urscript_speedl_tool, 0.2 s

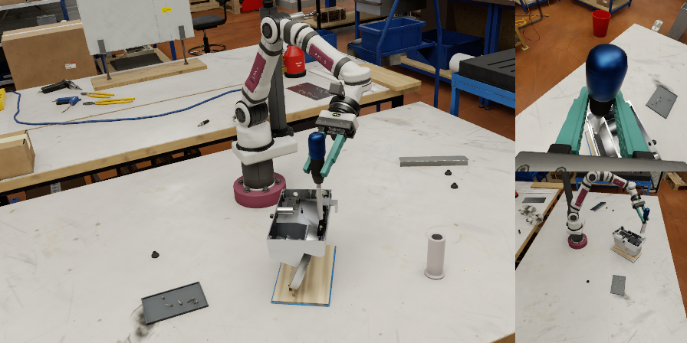R 75 489 963, -48 53 -70, -83 0 56, 30. Camera 818, -4 45 89, 99 10 0

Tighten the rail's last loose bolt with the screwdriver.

speedl(in_tool([-0.053, -0.001, 0.032, 0.00, 0.00, 0.00]), a=5)
rq_move(255)
